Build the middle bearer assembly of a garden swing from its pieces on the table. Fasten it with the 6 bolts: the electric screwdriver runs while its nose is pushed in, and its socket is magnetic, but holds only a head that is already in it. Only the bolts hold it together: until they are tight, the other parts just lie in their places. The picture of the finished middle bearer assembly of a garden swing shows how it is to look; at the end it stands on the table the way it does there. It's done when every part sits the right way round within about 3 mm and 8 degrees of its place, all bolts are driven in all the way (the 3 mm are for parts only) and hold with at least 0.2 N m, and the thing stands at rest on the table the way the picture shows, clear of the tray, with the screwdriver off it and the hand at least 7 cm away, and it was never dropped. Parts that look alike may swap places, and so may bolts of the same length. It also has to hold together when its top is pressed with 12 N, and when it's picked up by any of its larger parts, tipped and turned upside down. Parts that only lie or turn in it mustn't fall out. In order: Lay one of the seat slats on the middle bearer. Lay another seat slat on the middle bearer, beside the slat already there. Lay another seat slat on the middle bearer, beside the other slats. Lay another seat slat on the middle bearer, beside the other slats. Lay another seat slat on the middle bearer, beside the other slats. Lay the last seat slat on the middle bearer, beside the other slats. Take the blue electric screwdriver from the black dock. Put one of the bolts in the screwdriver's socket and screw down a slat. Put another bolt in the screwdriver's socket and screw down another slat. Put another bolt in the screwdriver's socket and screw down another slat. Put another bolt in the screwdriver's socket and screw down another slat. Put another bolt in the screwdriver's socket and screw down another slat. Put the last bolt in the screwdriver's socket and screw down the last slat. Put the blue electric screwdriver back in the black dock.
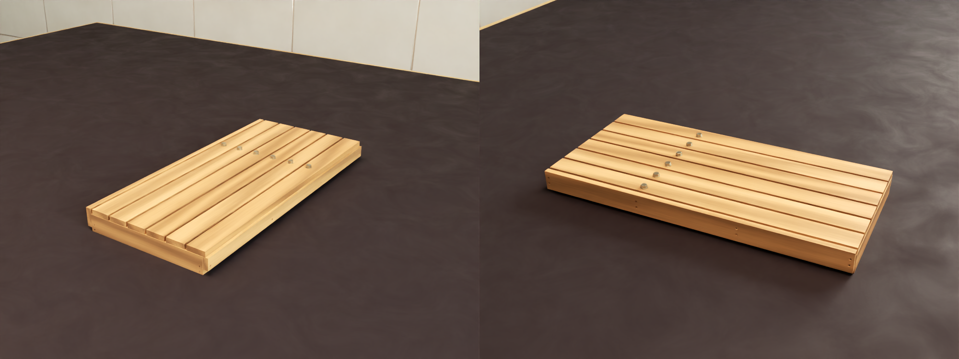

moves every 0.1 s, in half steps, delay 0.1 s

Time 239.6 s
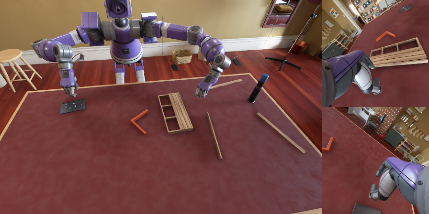C547 R385655418499600501517501401016t517525606i517568608m507543574r490540566e321625485 L561668432501600499574500567018t517477607i517429608m506457574r490460566e554612513

B500507498
B500509497
B500511497
B500513497
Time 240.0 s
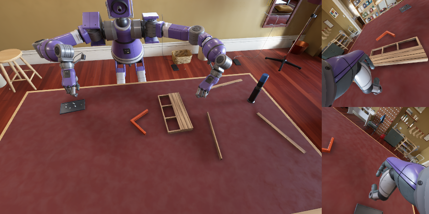C547 R387655418499600501517501401016t517525606i517568608m507543574r490540566e324625486 L563668431501600499574500567018t517477607i517429608m506457574r490460566e557612513

B500516496
B500518495
B500520494
B500522494
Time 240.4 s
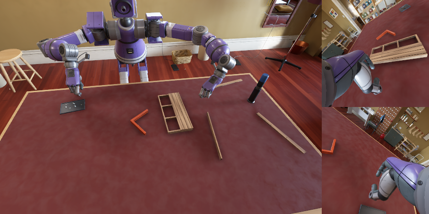C547 R392655420499600501515501401016t517525606i517568608m507543574r490540566e329625489 L568668431501600499575500566018t517477607i517429608m506457574r490460566e563612512

B500524494
B500526493
B500528492
B500529492
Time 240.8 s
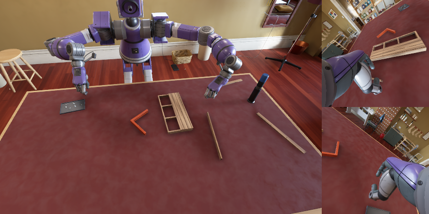C547 R399655423500600501513501401016t517525606i517568608m507543574r490540566e339625492 L576668430501600499577500564018t517477607i517429608m506457574r490460566e572612511

B500530492
B500532492
B500534491
B500535490
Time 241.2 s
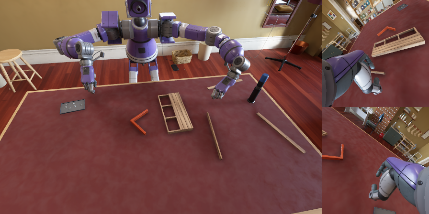C547 R409655426500600501511501401016t517525606i517568608m507543574r490540566e350625497 L586668428501600499578500562018t517477607i517429608m506457574r490460566e584612510

B500535490
B500536490
B500537490
B501539490
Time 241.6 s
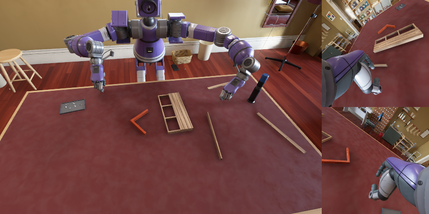C547 R421655429500600501508501400016t517525606i517568608m507543574r490540566e364625502 L598668426501600499580500560018t517477607i517429608m506457574r490460566e599612508

B501539490
B500540489
B500539489
B500539489
